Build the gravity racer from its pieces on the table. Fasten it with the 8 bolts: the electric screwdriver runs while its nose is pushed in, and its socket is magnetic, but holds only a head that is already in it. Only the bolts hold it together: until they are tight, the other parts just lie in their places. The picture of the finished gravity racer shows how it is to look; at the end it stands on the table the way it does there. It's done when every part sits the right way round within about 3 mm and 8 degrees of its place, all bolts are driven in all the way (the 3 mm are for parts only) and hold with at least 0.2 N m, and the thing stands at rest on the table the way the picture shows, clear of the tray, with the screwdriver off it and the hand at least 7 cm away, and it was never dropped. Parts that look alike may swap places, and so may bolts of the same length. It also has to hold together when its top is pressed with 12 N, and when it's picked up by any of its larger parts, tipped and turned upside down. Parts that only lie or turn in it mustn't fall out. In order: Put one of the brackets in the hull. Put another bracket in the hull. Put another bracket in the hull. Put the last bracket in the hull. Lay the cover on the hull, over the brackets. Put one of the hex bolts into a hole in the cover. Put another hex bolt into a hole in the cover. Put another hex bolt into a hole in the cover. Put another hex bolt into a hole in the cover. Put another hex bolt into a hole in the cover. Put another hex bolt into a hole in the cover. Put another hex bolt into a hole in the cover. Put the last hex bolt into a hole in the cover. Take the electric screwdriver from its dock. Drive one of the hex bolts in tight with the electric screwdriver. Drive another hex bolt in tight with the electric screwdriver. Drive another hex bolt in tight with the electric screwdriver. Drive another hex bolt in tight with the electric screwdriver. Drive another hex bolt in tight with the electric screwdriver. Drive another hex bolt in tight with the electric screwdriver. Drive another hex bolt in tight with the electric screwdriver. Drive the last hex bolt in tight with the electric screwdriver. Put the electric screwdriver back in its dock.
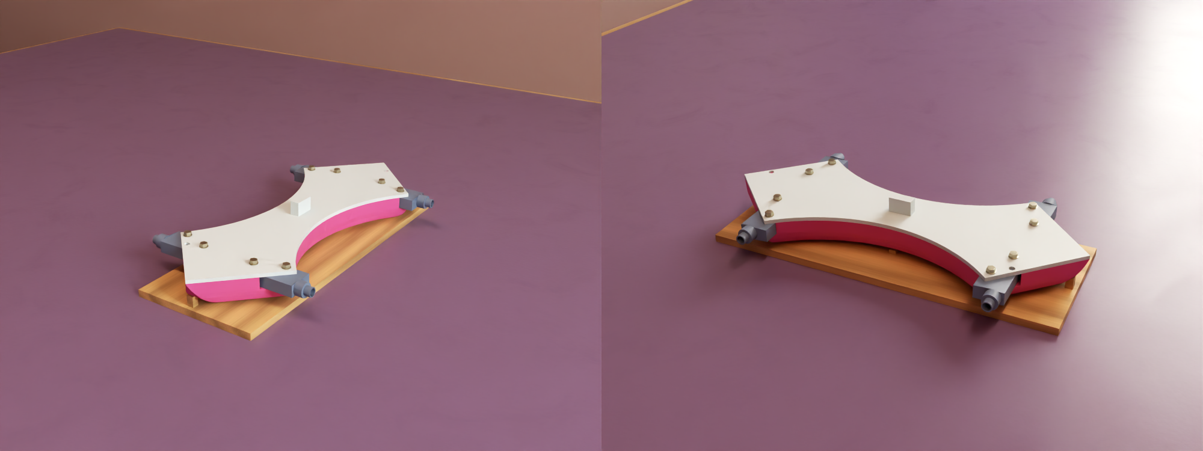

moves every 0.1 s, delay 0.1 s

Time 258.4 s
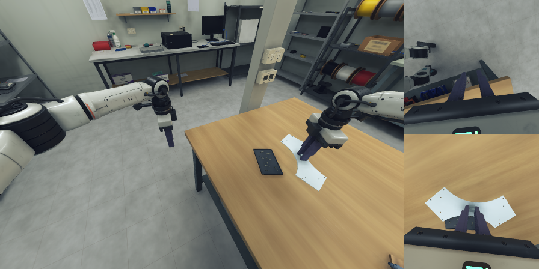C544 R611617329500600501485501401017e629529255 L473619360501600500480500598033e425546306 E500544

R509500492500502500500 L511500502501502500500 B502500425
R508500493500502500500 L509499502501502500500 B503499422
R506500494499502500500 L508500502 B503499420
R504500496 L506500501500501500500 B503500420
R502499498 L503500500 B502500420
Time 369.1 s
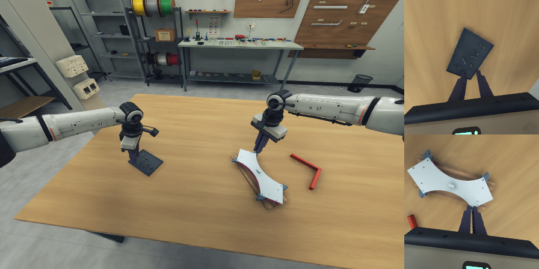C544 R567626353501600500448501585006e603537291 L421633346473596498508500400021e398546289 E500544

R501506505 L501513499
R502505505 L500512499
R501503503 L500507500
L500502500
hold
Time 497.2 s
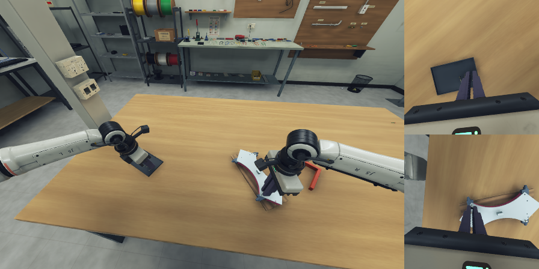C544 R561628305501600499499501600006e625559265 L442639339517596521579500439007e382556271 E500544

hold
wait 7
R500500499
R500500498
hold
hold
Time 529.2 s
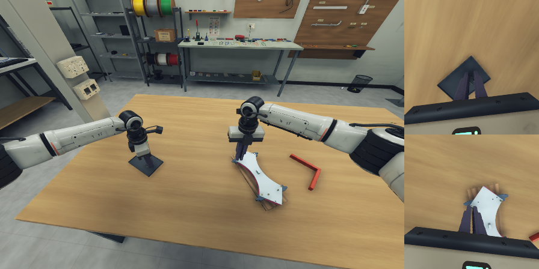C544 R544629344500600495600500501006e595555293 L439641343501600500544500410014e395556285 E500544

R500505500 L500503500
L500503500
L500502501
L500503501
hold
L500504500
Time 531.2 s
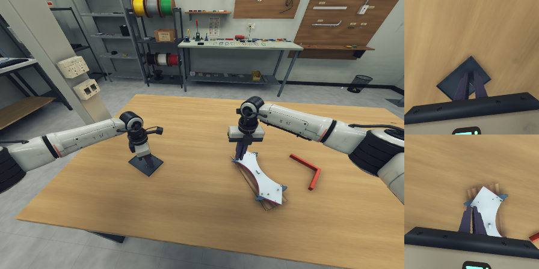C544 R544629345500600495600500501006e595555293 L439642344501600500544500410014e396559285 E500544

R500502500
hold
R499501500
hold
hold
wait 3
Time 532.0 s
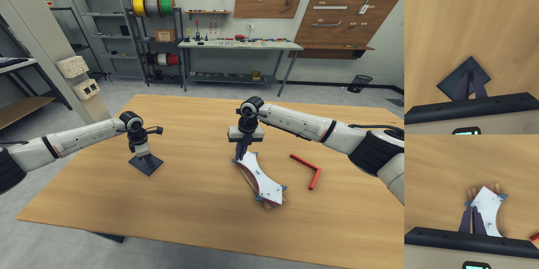C544 R544629344500600495600500501006e595556293 L439642343501600500544500410014e396559285 E500544

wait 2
R500502501
R500504501
R500505500
R500504500
R500503501
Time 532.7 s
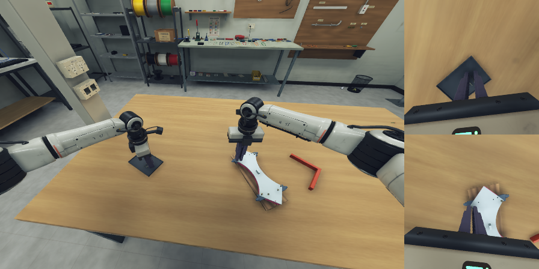C544 R544630344500600495600500501006e595556293 L439642343501600500544500410014e396559285 E500544

R500503501
R499503500
R499503500
R500503501
R500503501
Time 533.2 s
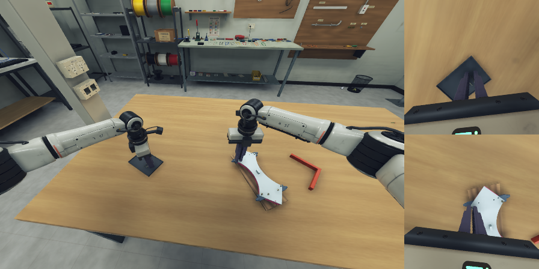C544 R544631344501600495600500501006e594557293 L439642343501600500544500410014e396559285 E500544

R500503501
R500503500
R500504500
hold
hold
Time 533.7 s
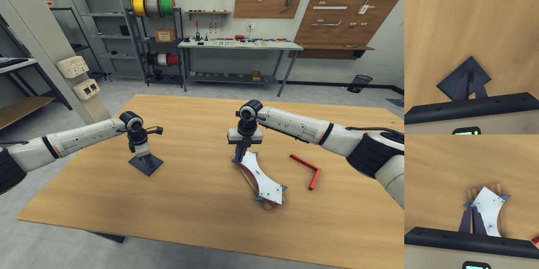C544 R544632344500600495600500501006e594557293 L439642344501600500544500410014e396559285 E500544

R500505500
hold
hold
hold
hold
hold
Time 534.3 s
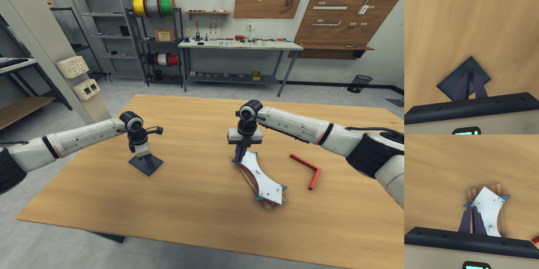C544 R544632345500600495600500501006e594557293 L439642344501600500544500410014e396559285 E500544

hold
Re499507498
R500504500
R500503500
R500502500499500500514 L500506500500500500486
R500502500499500500507
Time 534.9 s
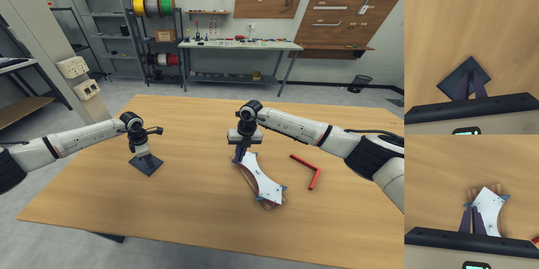C544 R544633345500600495600500501006e594559293 L439642344501600500544500410014e396559285 E500544

hold
hold
hold
hold
hold
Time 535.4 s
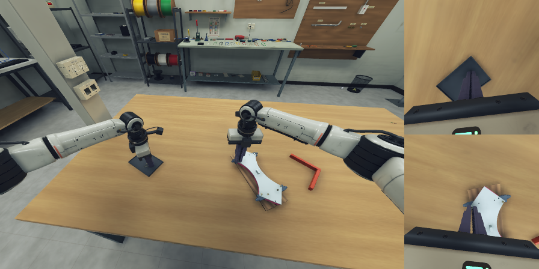C544 R544632344500600495600500501006e594559293 L439642343500600500544500410002e396559285 E500544

R500502501
hold
hold
hold
hold
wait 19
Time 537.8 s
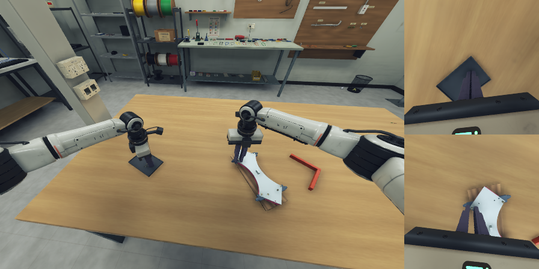C544 R544633344500600494600500501013e594559293 L439642343501600500544500410002e396559285 E500544

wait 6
R500500500 L499505501
R500495500 L499501501
R499489501502500500503 L500495500499499500500
R495479498505498500500 L503483499497494499500
R491470494509496500500 L509472496495489497500
R483469488514495500500 L520469493492483496500
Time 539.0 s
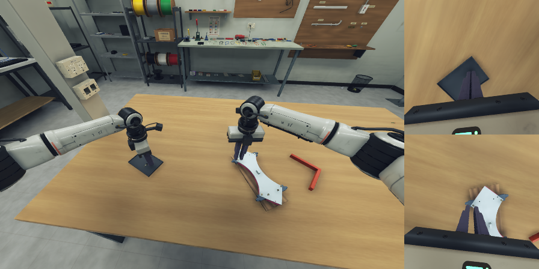C544 R543626343501600500600499503016e596556292 L440637343502600497550497413002e396558285 E500544

R475472481517493500500 L531469491488478496500
R470475476519492500500 L539474489486475497500
R467479472519492499500 L543478488485475498500
R466482471519493499500 L544482487485475499500
R464484471519493498500 L545482487484475500500
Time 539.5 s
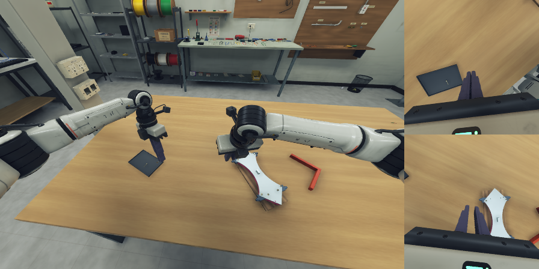C544 R527611331499594535599495516016e601553290 L460622337514596477581476446002e405555292 E500544

R462483471519493497500 L546483486483476501500
R461483473519493497500e455494521 L546484486483477502500
R462487477518494497500e447483521 L546484486483477503500
R467492483516495496500e445478517 L545484485482478504500
R477497491511496497500e459483510 L542487485483480505500
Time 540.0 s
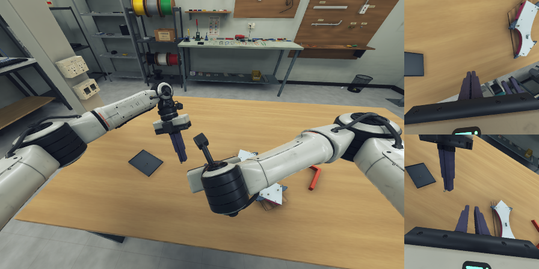C544 R505602316497573568595480525016e575547301 L488611328527584453596471502002e427554299 E500544

R487502498506498499500e478491504 L538492486485483505500
L528495489490488503500
R499501500 L517499492495493501500
L508502495497497500500
hold
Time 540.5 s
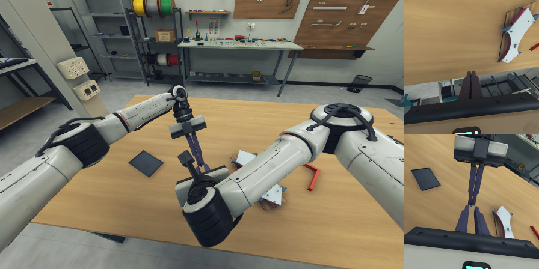C544 R502604315497569572594478525016e569546302 L501611323533577445594478525002e435557300 E500544

hold
hold
hold
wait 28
R500501501501500500500
R500503502e498496501
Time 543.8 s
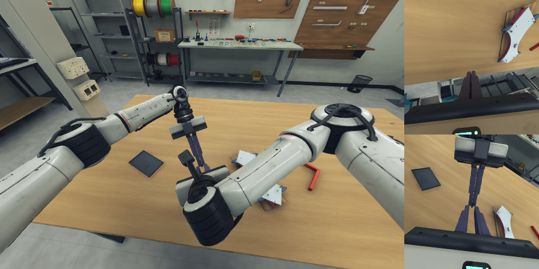C544 R502604316497569572594478525016e569546302 L501611323533577445594478525002e435557300 E500544

R500505504501500500500e498492501
R500506506501500500500e499492501
R501506506501500500500e499493501
R501504504e499493500 L500500500e501499500
R500501502
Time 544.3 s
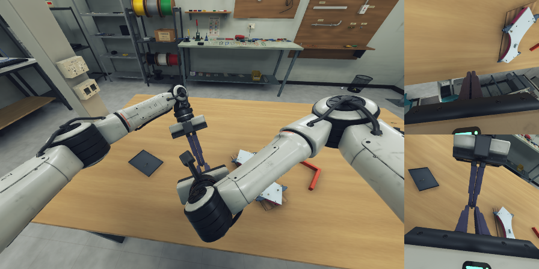C544 R502606318497568573594478525016e568541302 L501609323533577445594478525002e435556300 E500544

R500501501
R501502500
hold
R500499500500500500484
hold
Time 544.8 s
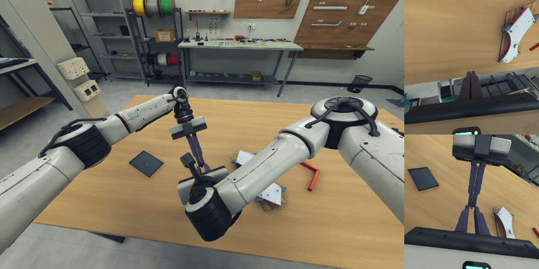C543 R501607315498568573595478524016e567542298 L501610320532577444595478524002e434556298 E500544

hold
hold
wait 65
L500500500500500501514
L500500500500500501512
hold
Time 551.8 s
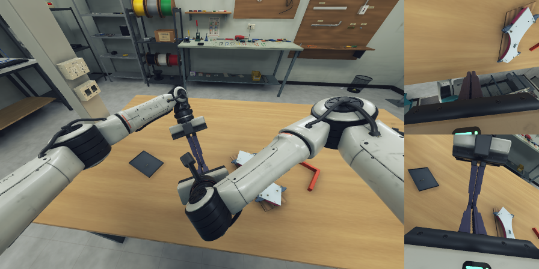C543 R501607315497568573595478524006e567541298 L501610320531577444595479524002e434556298 E500544

hold
hold
hold
R500501499e499496500 L500499501
R502502495500500501500e497495501 L499497503e500499501
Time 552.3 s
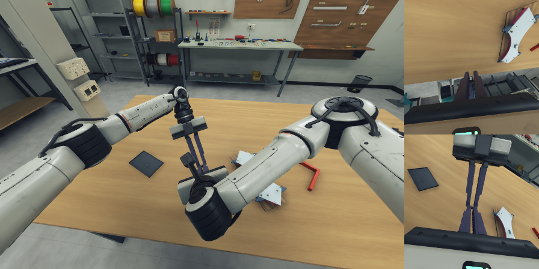C543 R501607315498568573595478524006e567541298 L501610320531577444595479524014e435555298 E500544

R505505490498502502500e499495501 L496494506501501499516
R512508487494505505500e506495500 L489488510503502499500
R519509490491509508500e520493498 L482483515506504500500
R527512499487514511500 L472489517509507500500
R532512511484517513500 L464496518512509500500
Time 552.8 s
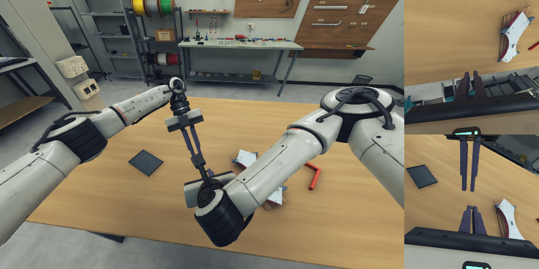C544 R507609314497573568597487519006e572538302 L497604327531579448595477521015e434552301 E500544

R533512521483519513500e558501482 L458506514513511500500
R532509527483520512500e550504480 L455513510514512500500
R531508530484520511500 L453517507514512501500
R530508530484521510500 L454519506513512502500
R530506531484522508500 L455516507513512502500
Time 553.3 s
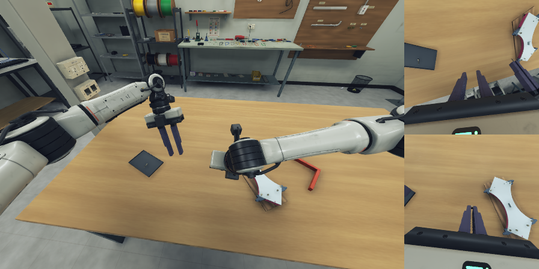C544 R527616327498592540597512478006e602541291 L471610335520592466597476492030e412551296 E500544

R531508529484522506500 L454519506512513502500
R531509529484522505500 L454520507512513503500
R529511528485522504500 L455521507512513504500
R525514525486521502500 L456522507512513504500
R519516520489518500500 L459524506511513504500
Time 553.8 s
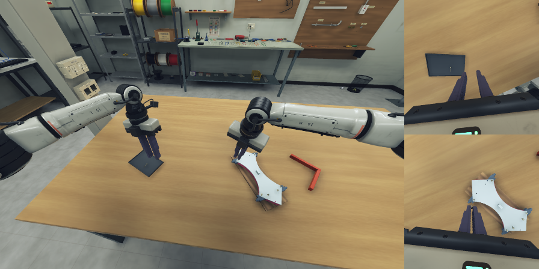C544 R543621343498599510576508436006e601544291 L446620339509599486592487463030e395553286 E500544

R511515512493511500500 L466527505510512504500
R506511506497506500500 L476527504509510504500
R503506503 L487523502506507503500
L494516501503503502500
L498507501501501501500
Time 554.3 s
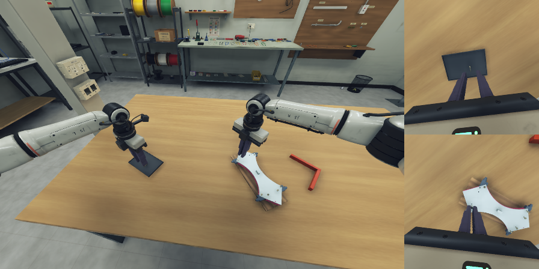C544 R548627348499600500566501425006e598547293 L432634341501600500584499445030e389556280 E500544

Le500497501
hold
hold
hold
hold
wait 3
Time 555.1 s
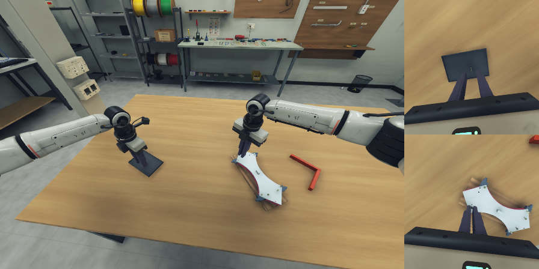C544 R548627348499600501566501425006e598547293 L431635341500600501584500445030e389555280 E500544

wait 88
L500501500500500500479
R500501500 L500504500500499500500
R500503500 L500509499
R500505501 L500512499500499500500
R500505501 L500512500500498500500
L500507500
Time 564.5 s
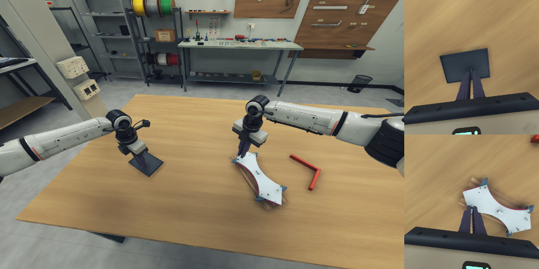C544 R548629348499600501566501425006e597548293 L431640341500600500585500447007e390557280 E500544

R500501500 L500502500
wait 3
R500501500 L500501499
R501502500499500499500 L500502499501500500500
R501503500 L499503500501500501500
R500503499 L499503500
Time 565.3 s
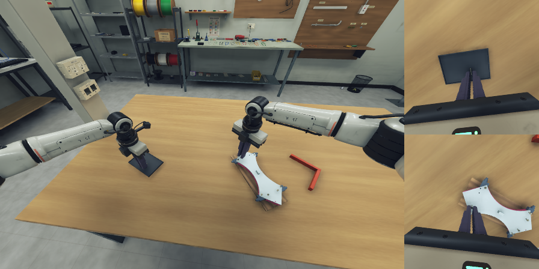C544 R548630348499600500566500425006e597548293 L431641340500600501585500447007e390558280 E500544

R500503500 L501503500
R500503500 L501502500
R500503500 L500503500
R500503500 L500503500
L500503500
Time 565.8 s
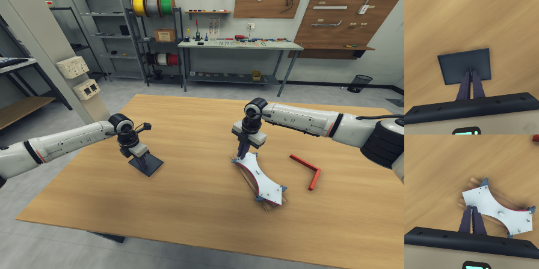C544 R548631348500600500566500425006e596549294 L431642340499600501585501447007e390558280 E500544

R500502500 L500503500
R500503500 L500504500
R500503500
R500503500 L500505500
R500503500
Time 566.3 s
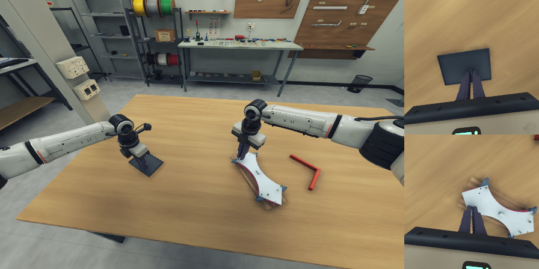C544 R548633348500600500566500425006e596549294 L431643341499600501585501447007e390559280 E500544

R500503500 L500504500
R500503500
hold
R500503500
L500505500
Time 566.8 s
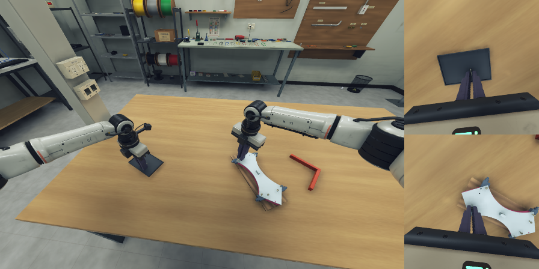C544 R548634348500600500566500425006e596550294 L431643341499600501585501447007e390559280 E500544

R500504500
hold
hold
hold
hold
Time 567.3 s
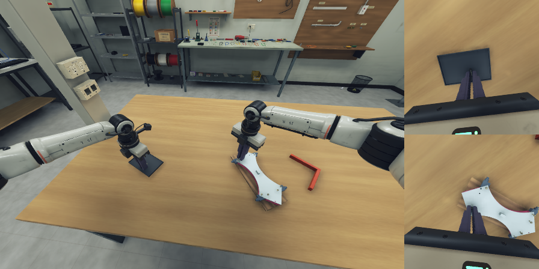C544 R548634348500600500566500425006e596550294 L431643341499600501585501447007e390559280 E500544

hold
hold
R499501500
R499499500
R499501500
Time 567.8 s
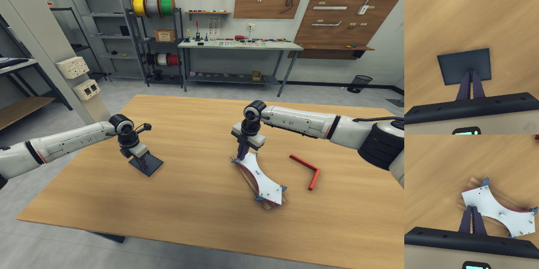C544 R548634348500600500566500425006e596550294 L431643341499600501585501447007e390559280 E500544

R499503500
R499504500
hold
R500505500
hold
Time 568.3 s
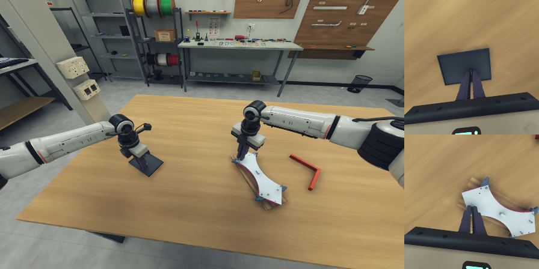C544 R548634348500600500566500425006e596550294 L431643341499600501585501447007e390559280 E500544

R500506500
hold
hold
hold
hold
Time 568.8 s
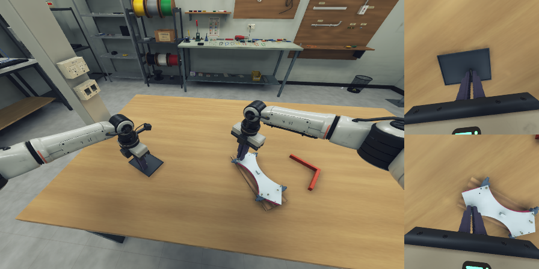C544 R548634348500600500566500425006e596550294 L431643341499600501585501447007e390559281 E500544

R500505500
R500504500499500500514 L500505500500500500493
R500503500499500500507
hold
hold
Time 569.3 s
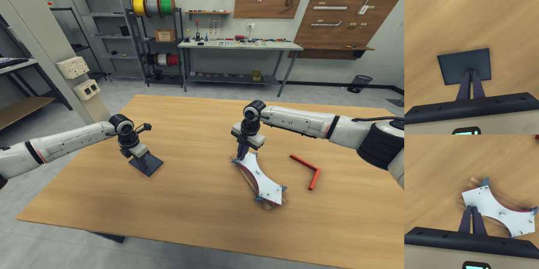C544 R548634348500600499566499425019e595550294 L432643340500600501585501447002e390559280 E500544

hold
hold
hold
hold
hold
